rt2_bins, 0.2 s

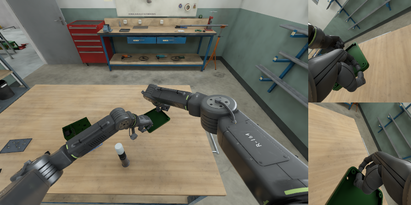R 629 -40 242, -8 11 -99, 61 -78 -14, 0, tips 15 34 89, 17 45 92, 5 38 53, -8 36 47, -18 35 43. L 497 39 244, 5 -6 -100, -61 79 -8, 0, tips 14 -33 91, 16 -45 91, 6 -37 53, -8 -36 47, -18 -35 43. Base. Camera 139 -2 790, 72 0 -69, 0 -100 0

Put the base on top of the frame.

0 128 128 128 128 128 128 255 128 128 128 128 128 128 128 128 128 128 128 128 128 128 128 128 128 128 128 128 128 255 128 128 128 128 128 128 128 128 128 128 128 128 128 128 128 128 169 128
